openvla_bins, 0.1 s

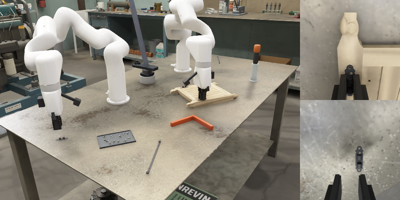R -385 93 1144, 3 92 39, 20 38 -90, 22. L 266 -27 1405, 4 92 39, -35 -35 87, 9. Camera 596, -3 -92 -39

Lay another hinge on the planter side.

128 128 128 128 128 128 64 128 128 128 128 128 128 65
